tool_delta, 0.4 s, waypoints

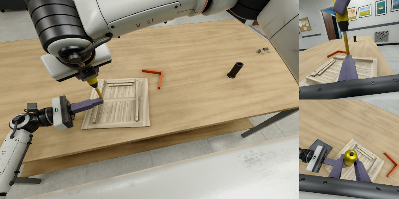R -203 291 306, -33 80 50, 83 0 55, 32. L -211 434 297, 89 10 45, 45 0 -89, 0. Base. Head -12 55. Camera 540, 0 82 57, 100 0 0

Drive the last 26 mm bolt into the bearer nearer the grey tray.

R501500499493500509468 L501500501500500501500 B500500500 E503500
